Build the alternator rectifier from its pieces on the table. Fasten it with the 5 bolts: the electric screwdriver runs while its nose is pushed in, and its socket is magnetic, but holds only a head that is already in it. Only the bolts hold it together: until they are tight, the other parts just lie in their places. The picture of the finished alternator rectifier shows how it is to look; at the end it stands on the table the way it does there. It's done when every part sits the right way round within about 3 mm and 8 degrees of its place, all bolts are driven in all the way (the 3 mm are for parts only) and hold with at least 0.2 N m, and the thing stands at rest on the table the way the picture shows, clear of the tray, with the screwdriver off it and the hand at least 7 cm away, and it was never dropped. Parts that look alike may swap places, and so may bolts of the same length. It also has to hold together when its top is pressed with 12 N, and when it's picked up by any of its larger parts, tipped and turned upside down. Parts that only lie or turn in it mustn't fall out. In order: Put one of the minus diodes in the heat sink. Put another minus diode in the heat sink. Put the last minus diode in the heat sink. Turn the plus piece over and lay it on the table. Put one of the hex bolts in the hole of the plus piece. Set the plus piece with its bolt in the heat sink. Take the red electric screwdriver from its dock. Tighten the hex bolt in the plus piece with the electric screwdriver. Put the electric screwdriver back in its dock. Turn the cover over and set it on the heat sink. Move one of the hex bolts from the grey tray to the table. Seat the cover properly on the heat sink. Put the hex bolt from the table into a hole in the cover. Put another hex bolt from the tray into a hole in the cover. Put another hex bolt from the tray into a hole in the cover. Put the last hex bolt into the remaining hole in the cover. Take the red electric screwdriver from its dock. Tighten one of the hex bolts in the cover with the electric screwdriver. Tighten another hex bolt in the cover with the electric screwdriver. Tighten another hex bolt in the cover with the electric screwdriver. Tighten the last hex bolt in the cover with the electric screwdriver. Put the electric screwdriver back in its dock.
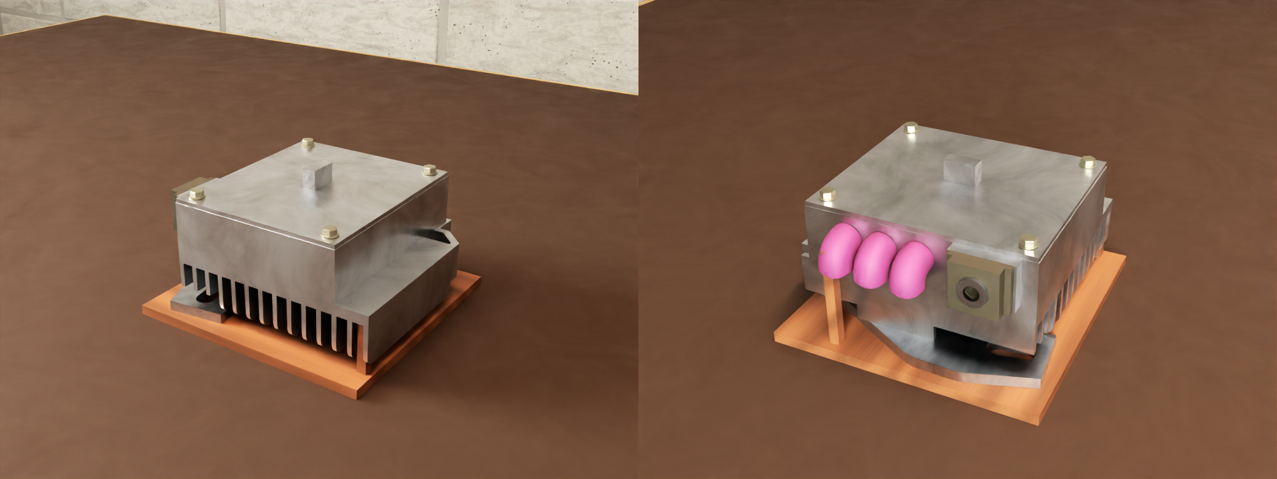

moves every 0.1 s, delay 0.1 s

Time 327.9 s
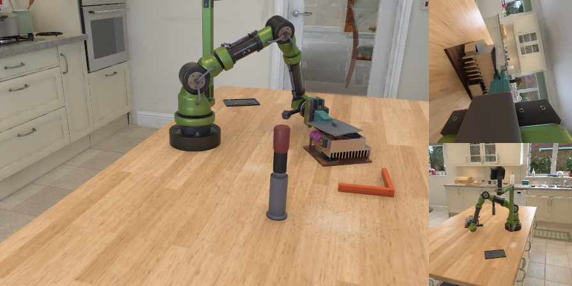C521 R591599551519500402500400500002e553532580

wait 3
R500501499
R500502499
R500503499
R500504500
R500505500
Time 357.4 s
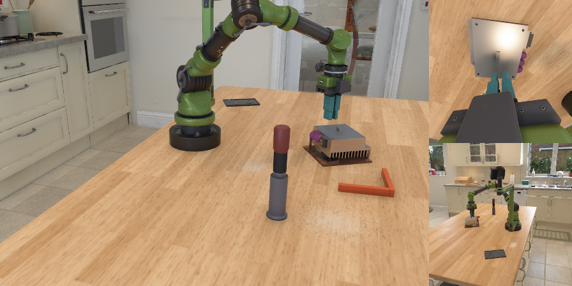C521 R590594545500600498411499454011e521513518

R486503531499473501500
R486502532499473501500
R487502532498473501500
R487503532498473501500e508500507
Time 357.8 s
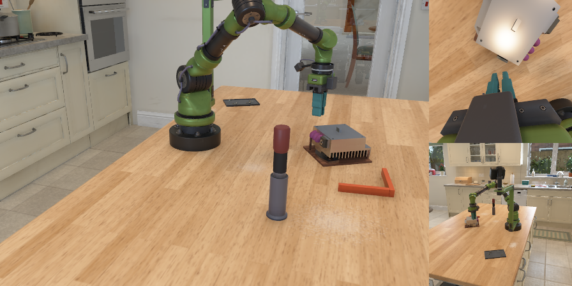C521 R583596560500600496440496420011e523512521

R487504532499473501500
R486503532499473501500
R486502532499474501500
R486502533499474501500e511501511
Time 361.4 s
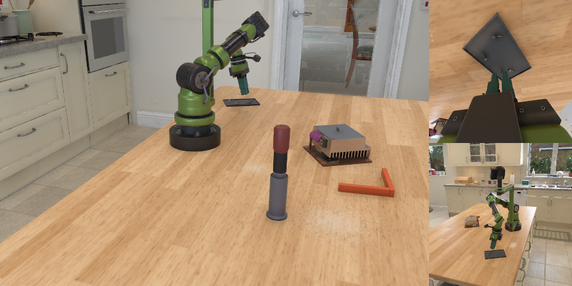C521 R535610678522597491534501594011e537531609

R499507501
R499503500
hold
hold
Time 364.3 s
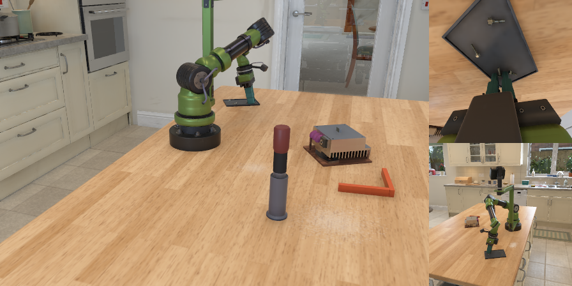C521 R542618676523597493527500596011e541536608

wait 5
R500502500500500499489
hold
hold
hold
hold
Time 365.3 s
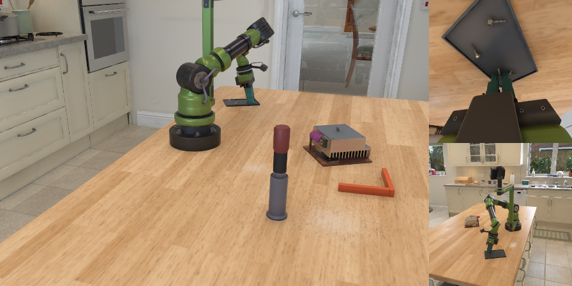C521 R542618676523597493527500596009e541536608

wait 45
R500501500
R500497500
R502492498
R505485494499501499500
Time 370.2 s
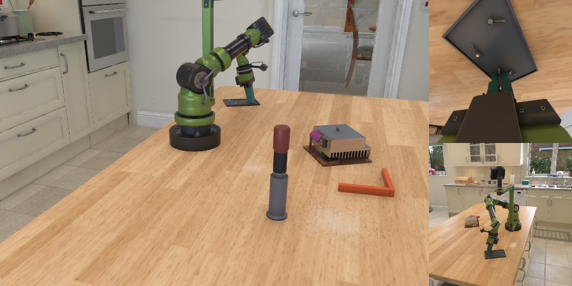C521 R543618676524597493527500596008e541535608

R511481486497503497500
R518479476495505494500
R524479467493506492500e499481484
R528481461492508491500
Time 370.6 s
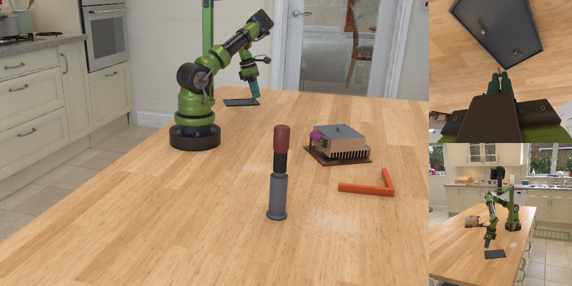C521 R548609668529595487532503595008e540529604

R531484458491508490500
R532486455490509490500
R533486455490509489500
R532485456490509489500e497487486
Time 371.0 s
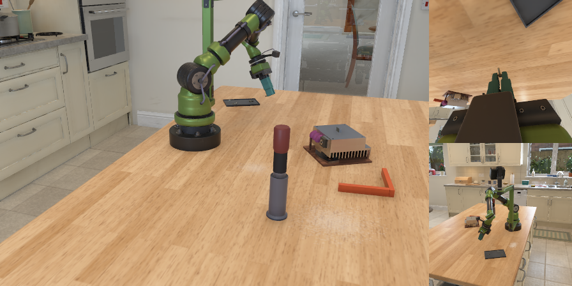C521 R562603649539587471545510589008e539521596

R530485455490509489500
R528485454490509489500
R528486453490509489500
R528487452490509489500
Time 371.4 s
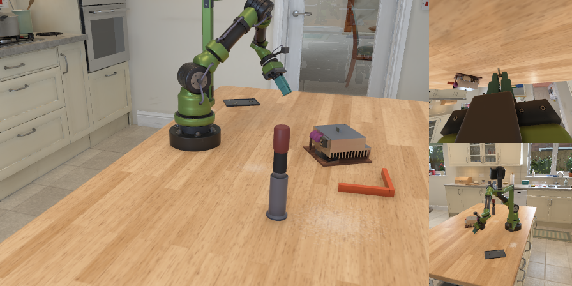C521 R574596630548574453558514580008e537515591

R528488451490509489500e499494489
R528488451490509489500
R527489450489509489500
R526489450489509488500
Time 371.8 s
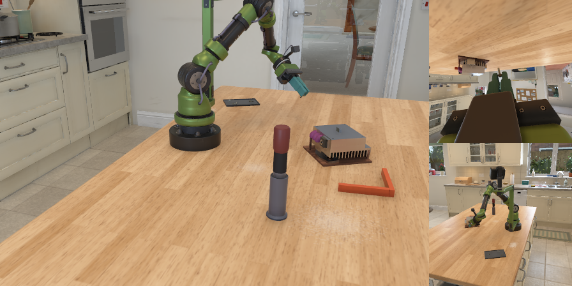C521 R586591608551558436570515569008e536512586

R525490451489509488500
R523492451489509489500e507505495
R521493451489509489500
R520495450489509489500
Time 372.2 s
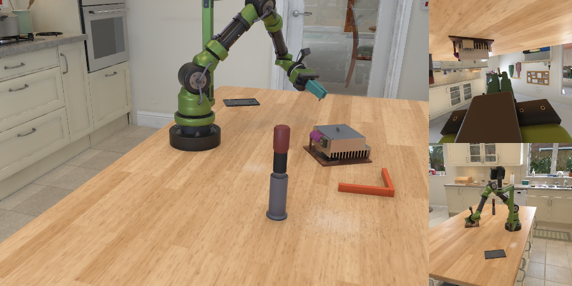C521 R597587586549538421581512557008e537512584

R519497450489509489500
R520500450489509490500
R519503452489508491500e518519495
R516506457490507491500
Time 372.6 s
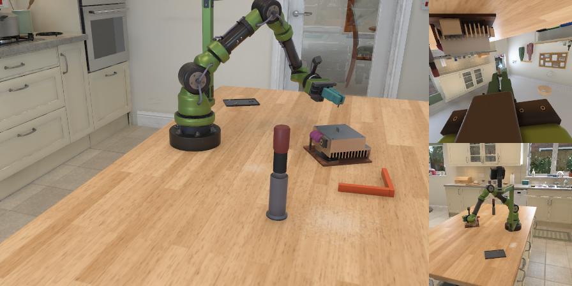C521 R605586564542516411590507543008e542517583

R512510466492505493500
R508513478495504496500
R504513487498502498500
R502510495
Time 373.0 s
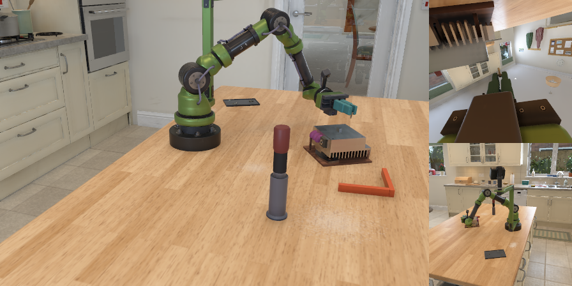C521 R610591551535503407593503535008e549525581

R500506499500500500500
hold
hold
hold
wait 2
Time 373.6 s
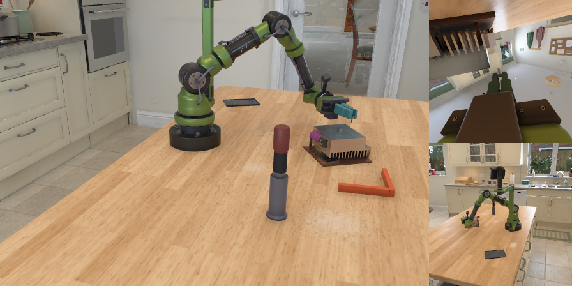C521 R610593550535503406593503535008e550528581

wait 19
R498500500
R494501499
R489501497
R487502495
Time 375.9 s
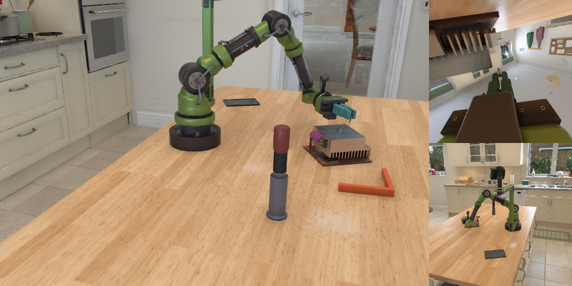C521 R608593550535503407593503536008e550527581

R489503496
R492503498
R496503500
R499504500
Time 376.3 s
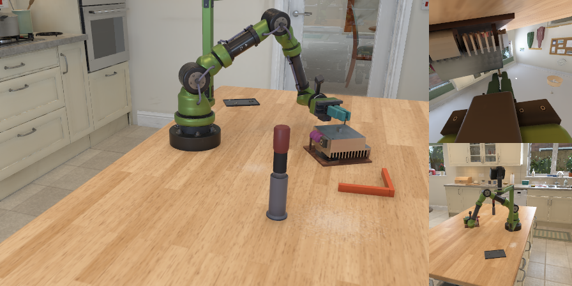C521 R604594549535503407593503535008e549526581

R500504501
R500504501500500500500
hold
hold
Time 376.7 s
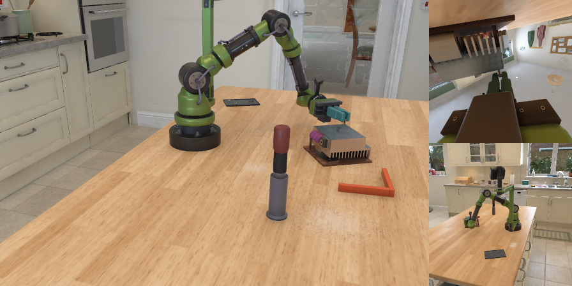C521 R604594549535501406594502535008e550527582

hold
hold
hold
hold
R500501499
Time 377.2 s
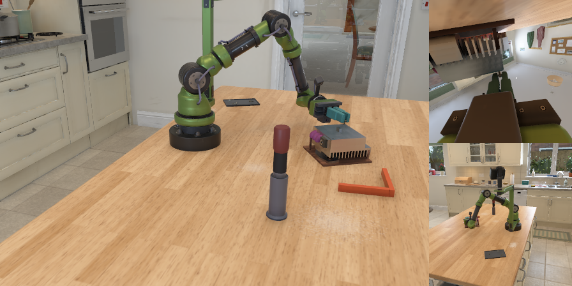C521 R604595549535503407593503535008e550527581

R500502499
hold
R500502500
hold
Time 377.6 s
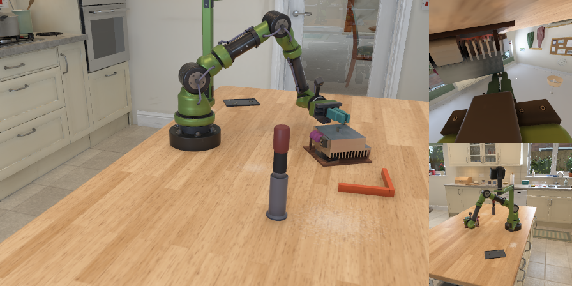C521 R604596549535503406594503535008e550527581

R500502500
hold
R500502500
R500502500
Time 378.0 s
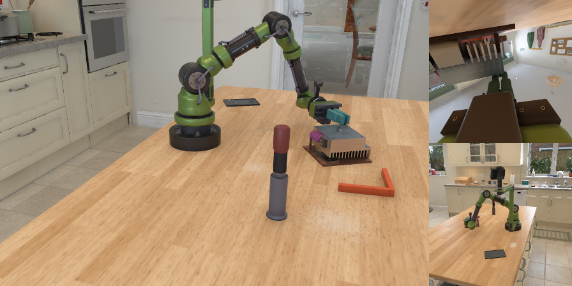C521 R604597549535503406594503535008e551528582

R500502500
hold
R499502499
hold
R500502500
R500502499
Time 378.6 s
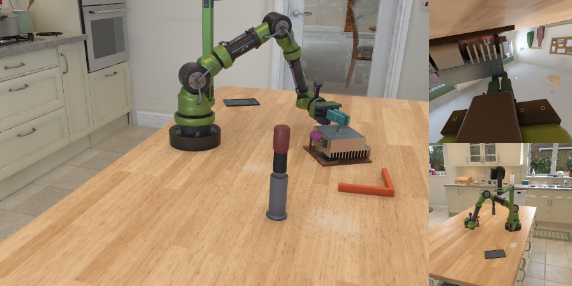C521 R604597549535502406594503535008e551529582

R500502498
R499502499
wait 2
R498502500
R499502500
R500502501
hold
R501502500
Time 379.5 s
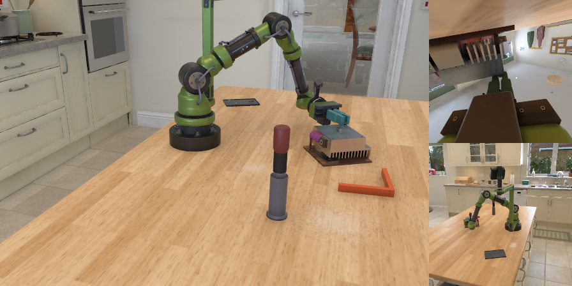C521 R604597549535502406594503535008e551529582

hold
hold
R502502499
R501502498
hold
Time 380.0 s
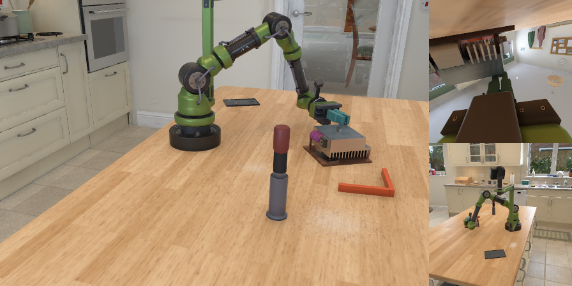C521 R604597549535502406594503535008e551529582

R500502497
hold
R499502497
R498501496
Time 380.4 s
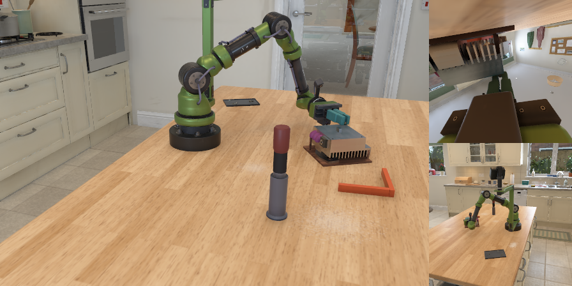C521 R604597549536502407593503536008e551528582

R497501497
hold
R497502498
R497502499
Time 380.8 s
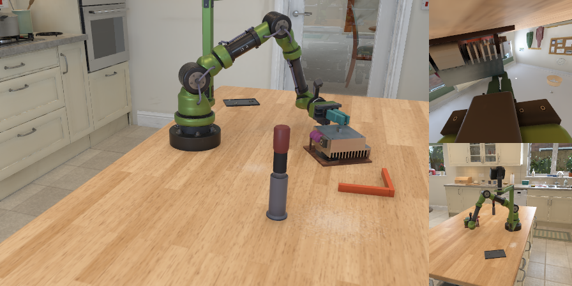C521 R604597549536503407593502536008e550528582

R497502500
R497502501
R498502501
R498503502
R499503503
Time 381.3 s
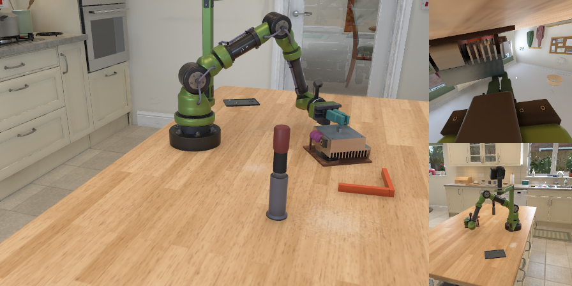C521 R604597549536502407593502536008e551529582

R500503504
hold
R502503504
R502502505
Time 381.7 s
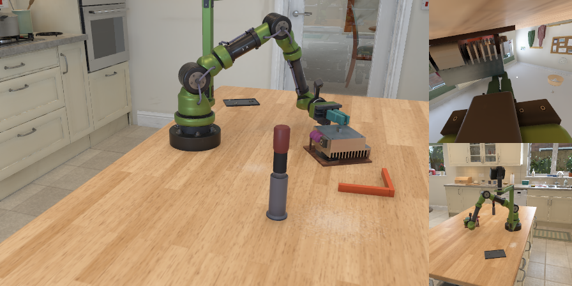C521 R604597549534501406594503535008e551529583

R503503504
hold
R502502502
hold
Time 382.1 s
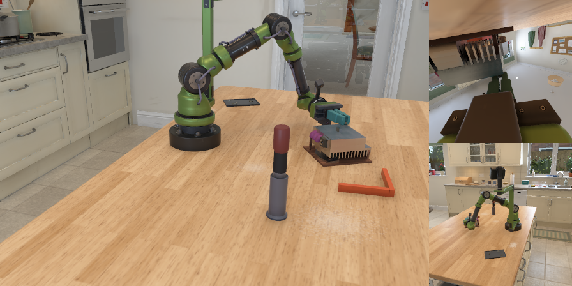C521 R604597549534502406594503534008e551529583

R501502500
R500502499
R499502498
R499502497
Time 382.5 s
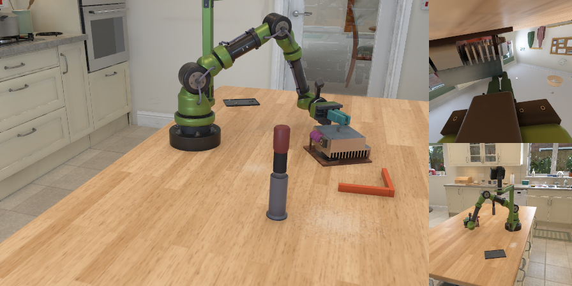C521 R604597549535502406594503535008e551529583

R498502496
R497502495
R496502494
R495502494
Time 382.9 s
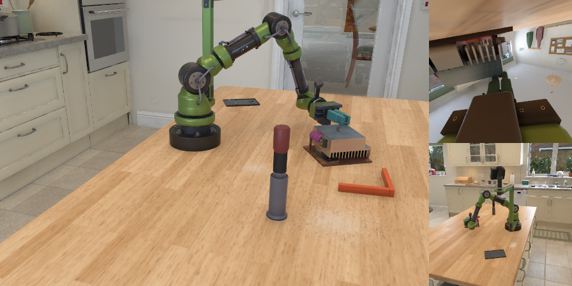C521 R604597549536502407593502536008e551529582

R496502494
R498502495
R499502497500500501500
R500502498500499501500
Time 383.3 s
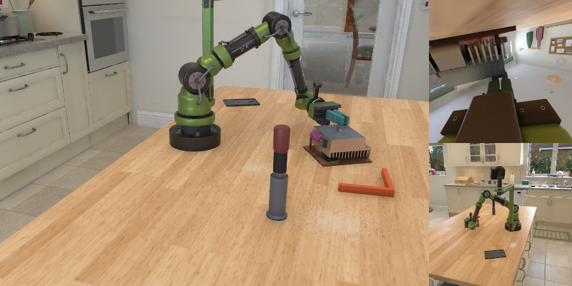C521 R603597549536502407593502536008e550528582

R500502499500498501500
R501502500
R501502501500499501500
R500502501500498501500
